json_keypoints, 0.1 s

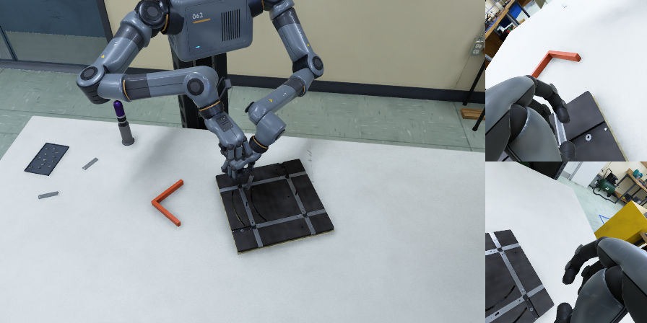R 608 -149 275, 0 0 -100, 95 32 0, 12, tips 17 26 108, 26 66 109, 6 44 75, -13 40 66. L 497 -86 52, 0 0 -100, 5 100 0, 12, tips 17 -26 108, 26 -66 109, 6 -44 75, -13 -40 67. Base. Camera 1340 -446 1087, -63 28 -73, 41 91 0
{"right": {"points": [608.5, -149.1, 395.5, 593.0, -154.3, 275.5, 623.4, -144.0, 275.4], "thumb": [17.3, 26.4, 107.7], "index": [25.7, 66.2, 108.6], "middle": [5.6, 43.6, 74.6], "ring": [-13.1, 40.3, 66.4]}, "left": {"points": [497.1, -85.9, 172.3, 498.2, -70.3, 52.3, 496.6, -102.1, 52.4], "thumb": [17.0, -26.4, 107.8], "index": [25.7, -65.8, 108.7], "middle": [5.6, -43.8, 74.6], "ring": [-13.1, -40.3, 66.8]}, "base": [0.0, 0.0, 0.000]}

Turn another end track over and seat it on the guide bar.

{"right": {"points": [608.7, -149.1, 395.3, 593.1, -154.3, 275.4, 623.8, -144.0, 275.3], "thumb": [17.4, 25.8, 107.6], "index": [25.9, 66.3, 108.5], "middle": [5.6, 43.7, 74.7], "ring": [-13.2, 40.3, 66.5]}, "left": {"points": [504.6, -81.7, 176.2, 507.3, -65.7, 56.2, 500.6, -97.3, 56.2], "thumb": [17.1, -26.5, 107.9], "index": [25.5, -66.2, 109.0], "middle": [5.6, -43.8, 74.0], "ring": [-13.1, -40.2, 66.4]}}
